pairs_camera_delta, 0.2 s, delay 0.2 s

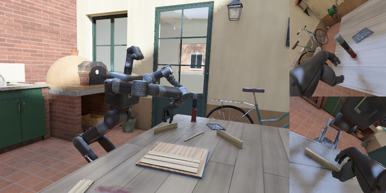R 155 166 1467, -3 99 13, -70 -11 70, 30, tips 15 25 124, 23 69 125, 6 69 125, -10 40 66, -21 39 60. L 279 2 1796, -4 99 14, -100 -3 -7, 39, tips 15 -20 124, 24 -74 126, 6 -74 126, -10 -40 66, -21 -39 60. Base. Camera 1198, 3 -99 -14

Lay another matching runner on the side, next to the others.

R: position x=-10 y=+32 z=+7 rotation rx=+0.3 ry=+0.0 rz=+0.2 grip=-30 thumb thumb_x=+4 thumb_y=+42 thumb_z=-18 index index_x=-2 index_y=-22 index_z=-7 middle middle_x=-1 middle_y=-21 middle_z=-9 ring ring_x=+0 ring_y=+0 ring_z=-4 little little_x=+1 little_y=+0 little_z=-4 | L: position x=+0 y=+0 z=+0 thumb thumb_x=+0 thumb_y=+1 thumb_z=+0 index index_x=+0 index_y=+0 index_z=+0 middle middle_x=+0 middle_y=+0 middle_z=+0 ring ring_x=+0 ring_y=+1 ring_z=+1 little little_x=+0 little_y=-1 little_z=-1 | base forward=+0 left=+0 turn_left=+0.0
